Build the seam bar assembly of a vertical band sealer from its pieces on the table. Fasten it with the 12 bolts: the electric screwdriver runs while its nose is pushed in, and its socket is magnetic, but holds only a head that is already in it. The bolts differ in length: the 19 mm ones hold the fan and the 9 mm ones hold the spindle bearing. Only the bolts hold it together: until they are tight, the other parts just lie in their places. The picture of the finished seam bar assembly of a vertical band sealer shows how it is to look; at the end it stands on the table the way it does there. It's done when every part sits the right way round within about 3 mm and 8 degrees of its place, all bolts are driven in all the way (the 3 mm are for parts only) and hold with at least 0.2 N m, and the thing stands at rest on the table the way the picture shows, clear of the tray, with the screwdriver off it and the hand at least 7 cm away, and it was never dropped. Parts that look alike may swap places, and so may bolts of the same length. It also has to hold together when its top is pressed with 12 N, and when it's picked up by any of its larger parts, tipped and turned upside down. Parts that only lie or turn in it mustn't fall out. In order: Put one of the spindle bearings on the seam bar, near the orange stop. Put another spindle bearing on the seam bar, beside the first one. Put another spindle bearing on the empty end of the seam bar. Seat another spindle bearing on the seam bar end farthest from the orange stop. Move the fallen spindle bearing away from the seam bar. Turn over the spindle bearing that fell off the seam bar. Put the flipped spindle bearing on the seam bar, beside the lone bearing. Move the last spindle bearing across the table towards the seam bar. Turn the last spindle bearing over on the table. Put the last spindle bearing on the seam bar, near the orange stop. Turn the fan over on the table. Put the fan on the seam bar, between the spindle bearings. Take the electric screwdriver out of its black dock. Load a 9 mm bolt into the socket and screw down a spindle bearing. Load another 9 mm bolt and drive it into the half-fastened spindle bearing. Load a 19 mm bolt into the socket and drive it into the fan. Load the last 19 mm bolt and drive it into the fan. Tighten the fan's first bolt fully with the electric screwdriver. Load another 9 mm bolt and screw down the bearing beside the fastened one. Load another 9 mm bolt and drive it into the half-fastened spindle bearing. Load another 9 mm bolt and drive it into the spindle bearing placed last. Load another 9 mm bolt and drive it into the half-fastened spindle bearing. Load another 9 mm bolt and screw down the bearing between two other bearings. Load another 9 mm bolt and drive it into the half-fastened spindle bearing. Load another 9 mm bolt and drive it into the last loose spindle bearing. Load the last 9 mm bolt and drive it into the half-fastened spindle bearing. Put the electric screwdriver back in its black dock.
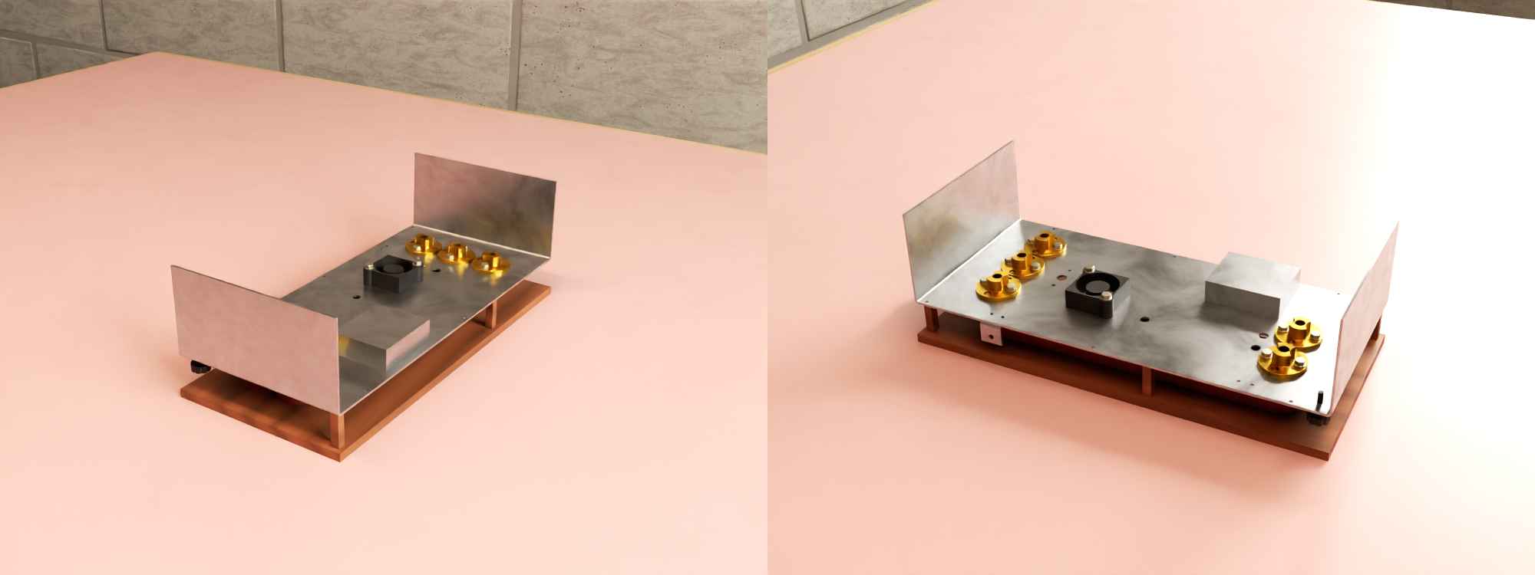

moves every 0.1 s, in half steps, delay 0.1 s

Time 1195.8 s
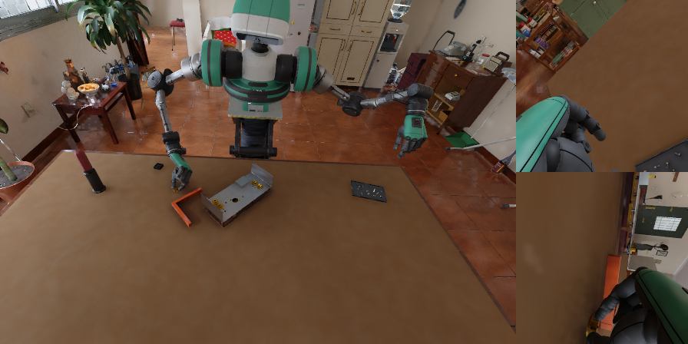C542 R432688421475561425594496466007t514531624i515563625m507543574r490541566l479539560e392628537 L649630430500600500515500599023t515480625i515427625m507456575r490459566l479461560e632628519

Rt501499500
hold
Rt502499500
Rt502500500
hold
hold
Rt502500500
hold
Ri500499500
Rt503500500
hold
hold
hold
Rt502501501
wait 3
Rt503500500
hold
hold
Rt503500499
hold
hold
Ri500501500
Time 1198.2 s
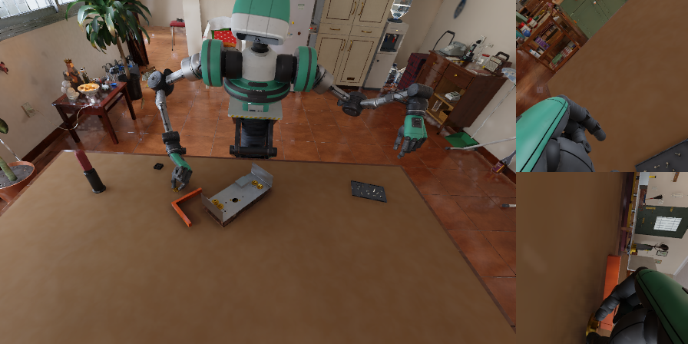C542 R432688421475561425594496466006t515531624i515562625m507543574r490541566l479539560e392628537 L649630430500600500515500599023t515480625i515427625m507456575r490459566l479461560e632628519

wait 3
Rt501502500i500497499m500500499
Rt501506499i501493498m500500497r500500498l500501498
Rt501508498i501492498r500500497l501500497
Rm500500497r500500497l501500497
Rt501504499i501495499m500500497r500500497l501500498
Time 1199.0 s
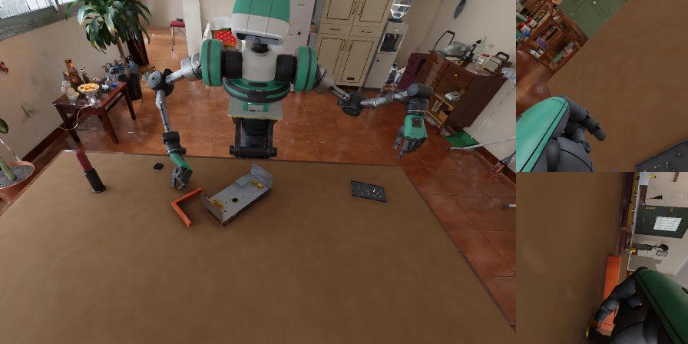C542 R432688421475561425594496466003t515534624i516560625m507543572r490541564l479539558e392628537 L649630430500600500515500599023t515480625i515427625m507456575r490459566l479461560e632628519

Rt501502500i501496499m500500497r500500497l500500498
Rt501501500i500498499m500500497r500500497l500500498
Rt501500500i500499500r500501498l500501499
Rt501500500m499500500r500501500l500501500
Rt501499500i500500501m500500502r500500502l500500502
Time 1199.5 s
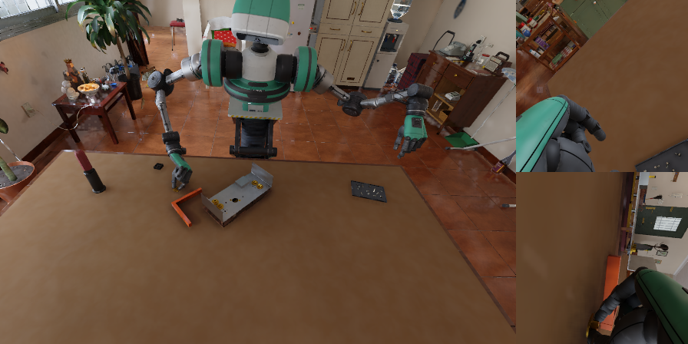C542 R432688421475561425594496466004t514533624i516560625m506544568r490541560l479540555e392628537 L649630430500600500515500599023t515480625i515427625m507456575r490459566l479461560e632628519

hold
Rt501500500i500499499m500500502r500500502l500499502
Ri500499499m500500502r500500502
Rm500500502l500500501
Rl500500501
Rm500500501r500500501
Rl500500501
hold
Rm500500501
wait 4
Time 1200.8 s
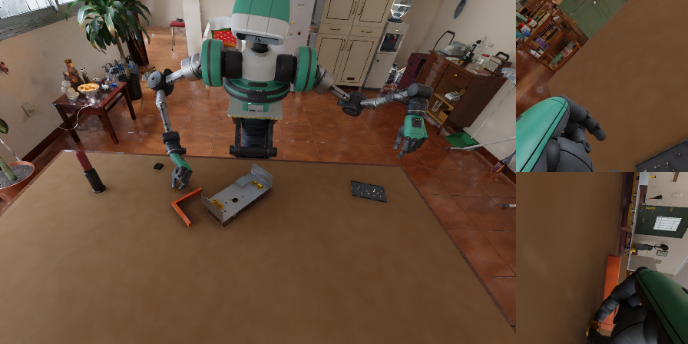C542 R432688421475561425594496466004t514533624i516560625m507543573r490541564l479539558e392628537 L649630430500600500515500599023t515480625i515427625m507456575r490459566l479461560e632628519

Rr500500501
R501502498
Rt501502500i501498500
Rt501506499i501494499m500500499r500500499
R498502499t502511497i502490497m500500497r499500497l501500498
Rt502512497i502488496
Rm500500497r500500497l501501497
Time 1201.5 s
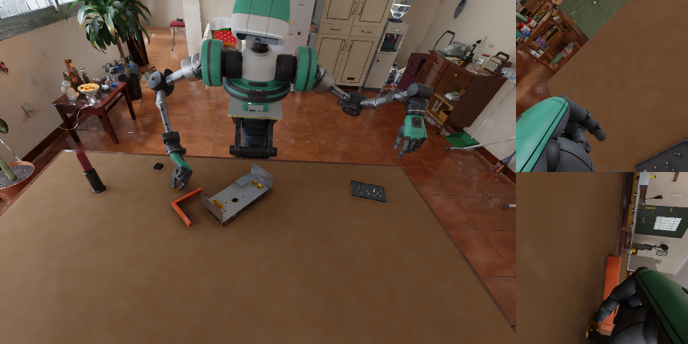C542 R433688421475561425594496466003t514534624i516559625m507544572r490541564l479539558e392628537 L649630430500600500515500599023t515480625i515427625m507456575r490459566l479461560e632628519

Rm500500497r500500497
Rm500500497l500500498
Rm500500497r500501497l500500498
Rm500500497l500500498
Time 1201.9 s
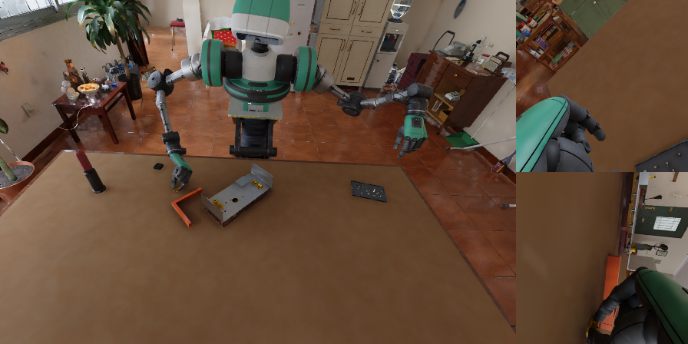C542 R432688421475561425594496466002t514534624i516559625m507544568r490541560l479540555e392628537 L649630430500600500515500599023t515480625i515427625m507456575r490459566l479461560e632628519

Rm500500497r500501497l500501498
Rl500501498
Rm500501498r500501498
Rl500501499
